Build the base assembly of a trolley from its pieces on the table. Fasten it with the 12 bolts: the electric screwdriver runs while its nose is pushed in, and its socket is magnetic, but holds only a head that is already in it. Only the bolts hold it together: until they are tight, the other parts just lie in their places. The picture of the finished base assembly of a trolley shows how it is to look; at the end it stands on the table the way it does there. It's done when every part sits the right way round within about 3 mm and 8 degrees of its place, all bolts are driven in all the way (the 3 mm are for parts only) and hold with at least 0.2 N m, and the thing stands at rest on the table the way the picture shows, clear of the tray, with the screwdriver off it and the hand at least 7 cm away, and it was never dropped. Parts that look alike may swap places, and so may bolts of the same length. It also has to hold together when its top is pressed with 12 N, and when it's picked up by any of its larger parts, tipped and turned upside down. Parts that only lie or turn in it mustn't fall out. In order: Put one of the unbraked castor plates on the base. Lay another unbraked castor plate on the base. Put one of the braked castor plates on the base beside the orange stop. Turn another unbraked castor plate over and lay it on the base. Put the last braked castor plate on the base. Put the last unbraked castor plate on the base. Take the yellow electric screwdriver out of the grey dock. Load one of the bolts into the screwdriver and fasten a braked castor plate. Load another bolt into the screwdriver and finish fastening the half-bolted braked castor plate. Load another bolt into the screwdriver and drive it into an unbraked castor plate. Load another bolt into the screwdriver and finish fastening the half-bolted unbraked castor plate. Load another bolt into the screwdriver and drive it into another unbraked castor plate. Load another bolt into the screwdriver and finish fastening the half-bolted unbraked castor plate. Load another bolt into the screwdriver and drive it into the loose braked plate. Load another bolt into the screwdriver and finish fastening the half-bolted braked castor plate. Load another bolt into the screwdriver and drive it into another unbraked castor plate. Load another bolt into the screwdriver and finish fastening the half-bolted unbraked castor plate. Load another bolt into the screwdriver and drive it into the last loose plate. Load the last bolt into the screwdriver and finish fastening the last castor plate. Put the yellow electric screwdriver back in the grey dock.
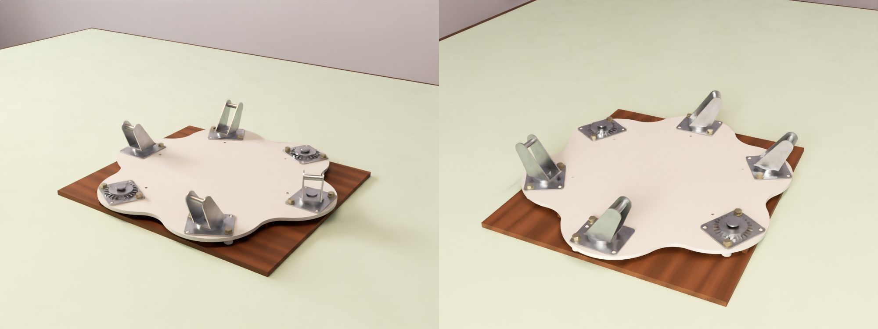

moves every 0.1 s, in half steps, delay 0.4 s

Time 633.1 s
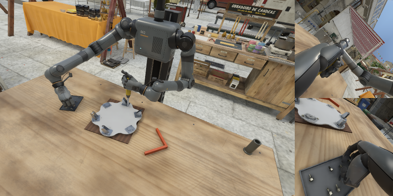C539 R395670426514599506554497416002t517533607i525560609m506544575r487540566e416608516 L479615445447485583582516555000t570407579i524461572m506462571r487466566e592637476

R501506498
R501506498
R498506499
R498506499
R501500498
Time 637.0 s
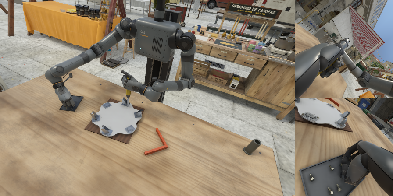C539 R395671426514599506554497416000t517540606i525553608m506545565r487542558e419610515 L479615445447485583582516555000t570407579i524461572m506462571r487466566e592637476

Rm500500502
hold
hold
hold
hold
hold
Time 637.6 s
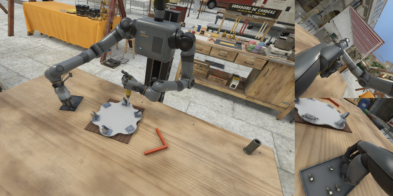C539 R395670426514599506554497416000t517540607i525553608m506544568r487541560e418610515 L479615445447485583582516555000t570407579i524461572m506462571r487466566e592637476

hold
hold
Rr500500501
hold
hold
hold
hold
hold
hold
hold
hold
hold
hold
hold
hold
hold
hold
hold
Rt501503499
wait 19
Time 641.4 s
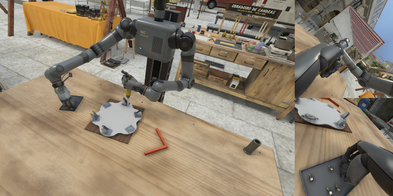C539 R395670426514599506554497416000t518541607i525553608m506544568r487541561e418610515 L479615445447485583582516555000t570407579i524461572m506462571r487466566e592637476

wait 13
R500496500
R500480500 L501500498
R504462499505504497500 L501490498
R523452499516514490500 L501476498
R538454499526524485500 L501460498
R548464502532530478500 L500438500i500499495
R552474501533534473500 L496424501500502500500
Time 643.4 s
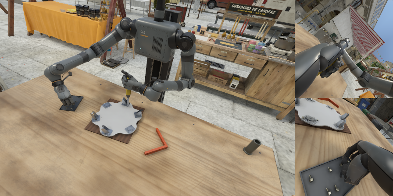C539 R395666426515599506554497416000t518541607i525553608m506544568r487541561e418610516 L479615445447485583582515555000t570407579i524461572m506462571r487466566e592637476

R554482502532534470500 L475416499500508500500
R551486503531534468500 L453418496500514500500
R551492503529536465500 L435428495500520500500
R551492503526536464500 L428438497500522500500
R553492506522534461500 L434450497500520500500
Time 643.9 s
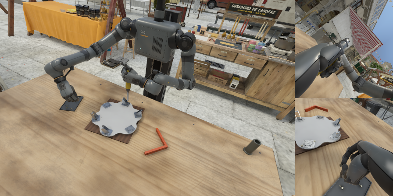C539 R407656427537590525531513406000t518541607i525553608m506544568r487541561e417610517 L478600445448484584583515554000t570407579i524462572m506462571r487466566e592636472

R552490508519534460500 L446462498498518499500
R554492508517536459500 L463474499498512499500
R554492508515536458500 L477484499500506500500
R555492511511534457500e529536551 L491492501
R557492511507534456500 L499496502498500499500
